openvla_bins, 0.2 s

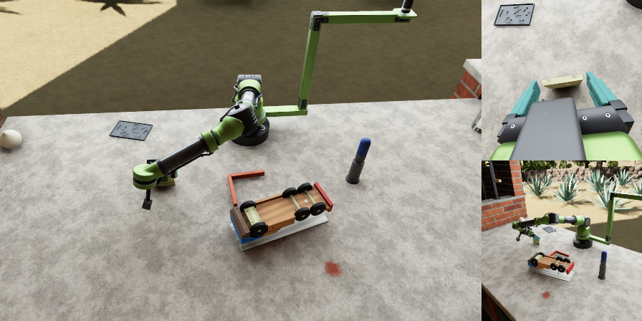R -268 41 1142, -6 -1 100, 100 -4 6, 94. Camera 1685, 1 -70 -71

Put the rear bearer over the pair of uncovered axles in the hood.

128 137 137 128 128 128 255
